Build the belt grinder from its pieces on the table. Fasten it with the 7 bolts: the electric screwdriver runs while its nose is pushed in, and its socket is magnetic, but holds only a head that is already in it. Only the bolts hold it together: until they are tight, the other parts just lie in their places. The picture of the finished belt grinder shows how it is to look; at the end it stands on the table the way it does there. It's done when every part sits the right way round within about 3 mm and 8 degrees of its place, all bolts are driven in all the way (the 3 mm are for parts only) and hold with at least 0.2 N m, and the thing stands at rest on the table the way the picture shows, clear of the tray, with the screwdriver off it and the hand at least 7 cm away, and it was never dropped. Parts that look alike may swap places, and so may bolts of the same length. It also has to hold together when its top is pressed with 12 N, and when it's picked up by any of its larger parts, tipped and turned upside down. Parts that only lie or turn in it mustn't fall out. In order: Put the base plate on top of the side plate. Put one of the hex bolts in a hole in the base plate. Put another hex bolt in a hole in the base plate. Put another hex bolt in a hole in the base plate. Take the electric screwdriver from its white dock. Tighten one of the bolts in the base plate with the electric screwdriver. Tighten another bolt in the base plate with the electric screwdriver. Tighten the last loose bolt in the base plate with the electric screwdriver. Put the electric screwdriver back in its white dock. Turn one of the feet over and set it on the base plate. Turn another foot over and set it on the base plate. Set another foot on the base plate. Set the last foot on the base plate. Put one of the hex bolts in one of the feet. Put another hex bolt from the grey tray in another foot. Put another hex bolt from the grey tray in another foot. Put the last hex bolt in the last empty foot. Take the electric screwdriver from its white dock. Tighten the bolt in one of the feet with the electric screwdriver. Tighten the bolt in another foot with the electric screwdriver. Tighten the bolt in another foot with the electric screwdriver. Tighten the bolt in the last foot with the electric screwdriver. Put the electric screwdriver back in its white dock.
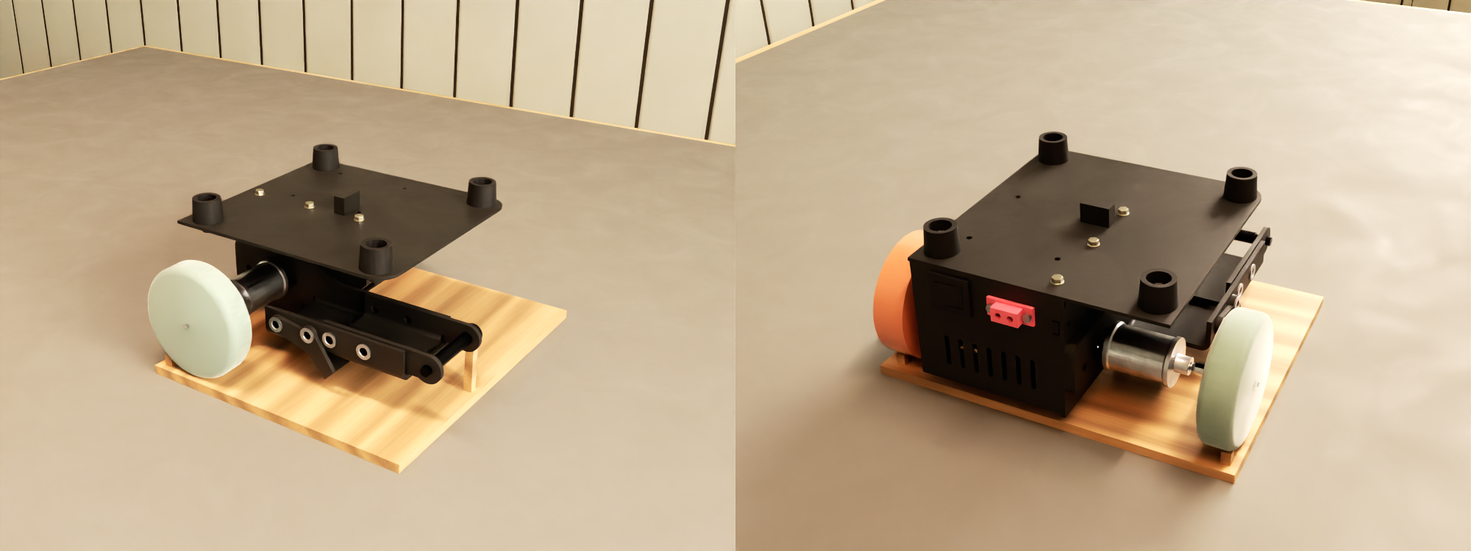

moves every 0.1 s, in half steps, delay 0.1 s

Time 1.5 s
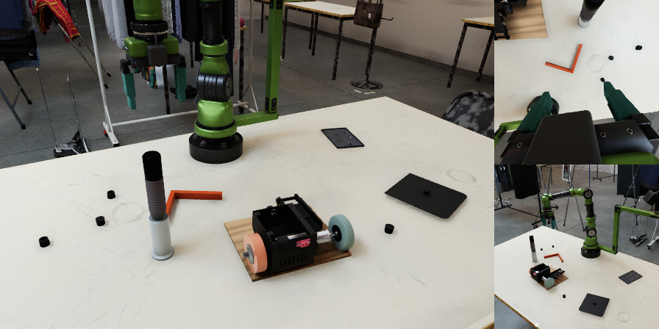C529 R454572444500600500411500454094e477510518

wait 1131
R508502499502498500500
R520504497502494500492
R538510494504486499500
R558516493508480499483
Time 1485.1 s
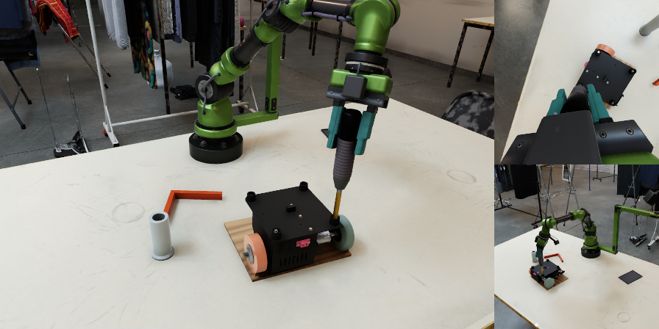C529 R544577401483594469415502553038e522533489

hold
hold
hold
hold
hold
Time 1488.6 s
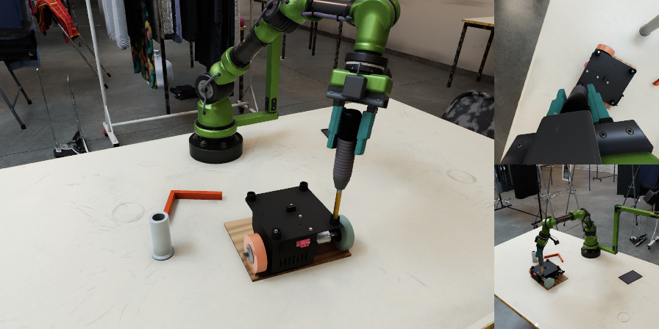C529 R544577401483594469415502553038e522533489

hold
hold
hold
hold
hold
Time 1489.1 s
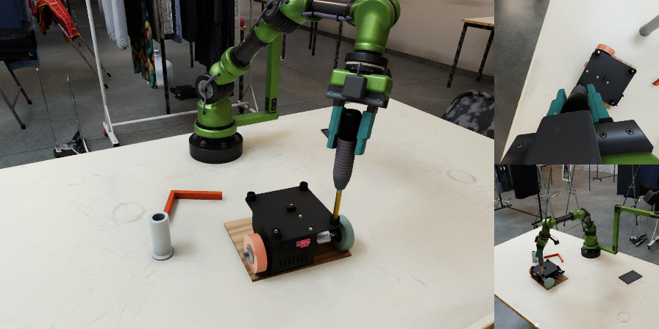C529 R544577401483594469415502553038e522533489

hold
hold
hold
hold
hold
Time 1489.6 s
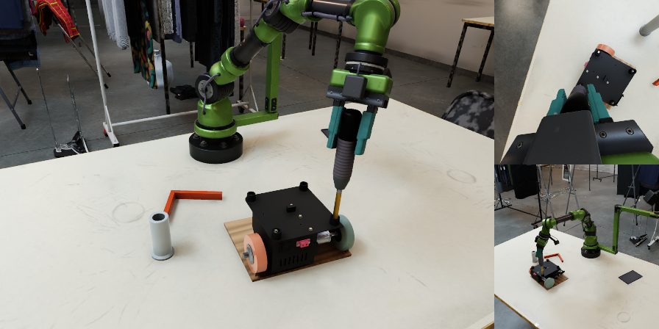C529 R544577401483594469415502553038e522533489

hold
hold
hold
hold
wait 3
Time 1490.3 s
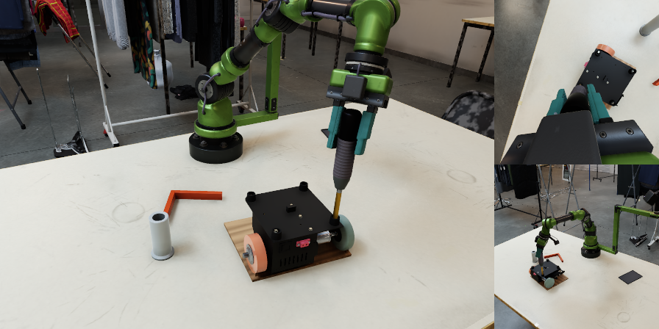C529 R544577401483594469415502553038e522533489

hold
hold
hold
hold
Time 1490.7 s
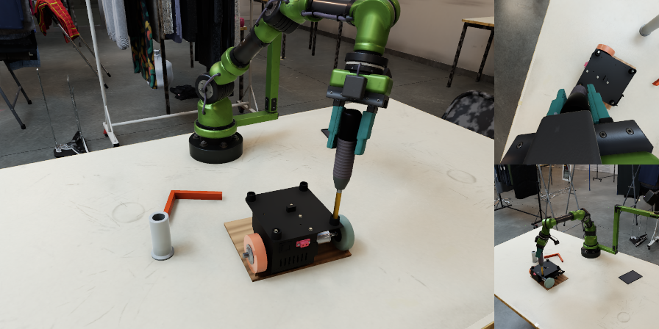C529 R544577401483594469415502553038e522533489

hold
hold
hold
hold
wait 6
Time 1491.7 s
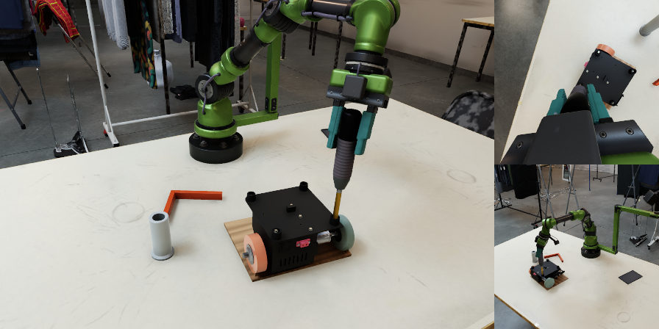C529 R544577401483594469415502553038e522533489

hold
hold
hold
hold
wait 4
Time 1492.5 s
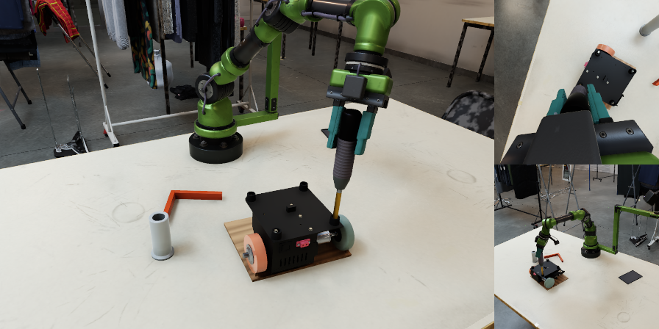C529 R544577400483594469415502553038e522533489

hold
hold
hold
hold
hold
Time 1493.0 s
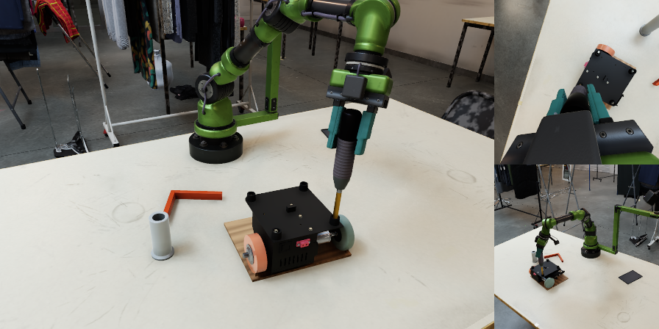C529 R544577400483594469415502553038e522533489

hold
hold
hold
hold
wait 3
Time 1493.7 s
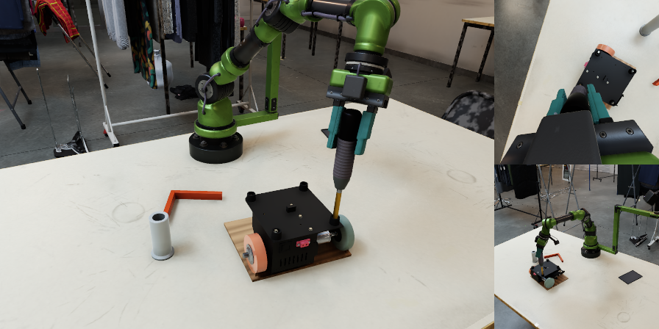C529 R544577400483594469415502553038e522533489

hold
hold
hold
hold
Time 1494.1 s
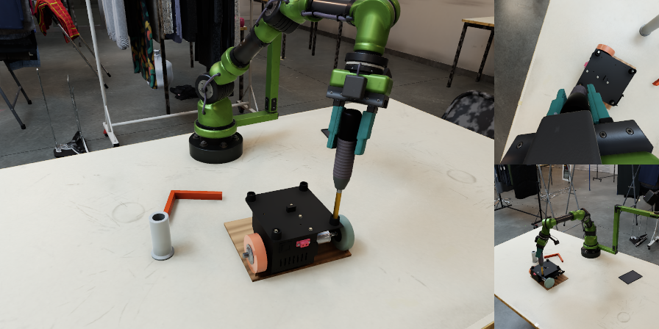C529 R544577400483594469415502553038e522533489

hold
hold
hold
hold
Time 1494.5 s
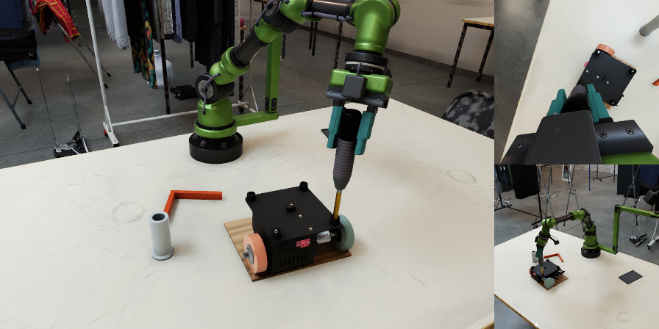C529 R544577400483594469415502553038e522533489

hold
hold
hold
hold
hold
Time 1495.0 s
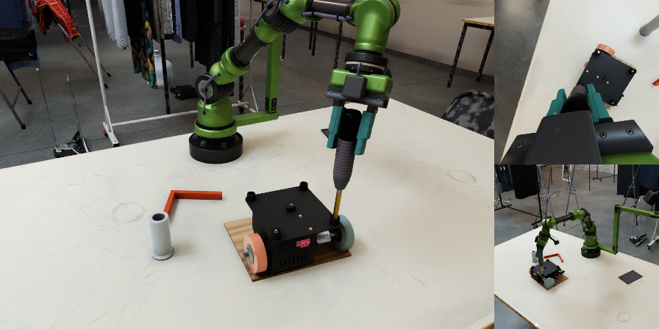C529 R544577400483594469415502553038e522533489

hold
hold
hold
hold
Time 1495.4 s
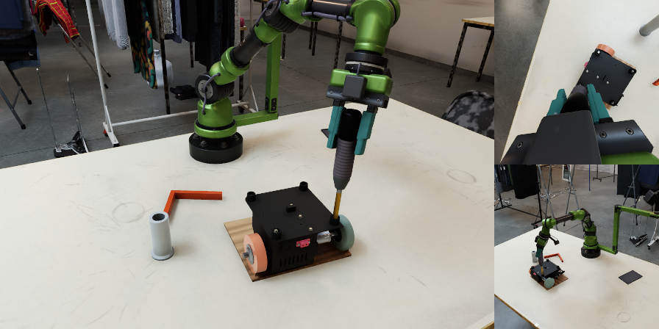C529 R544577400483594469415502553038e522533489

hold
hold
hold
hold
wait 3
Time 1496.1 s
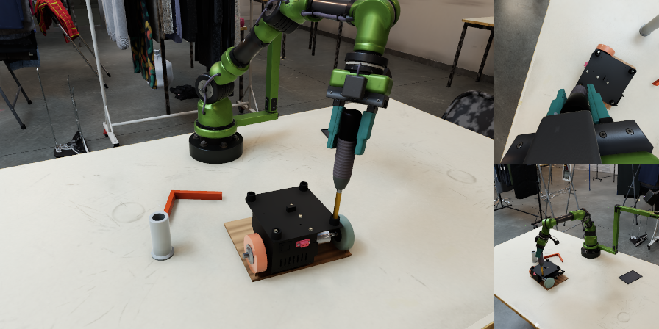C529 R544577400483594469415502553038e522533489

hold
hold
hold
hold
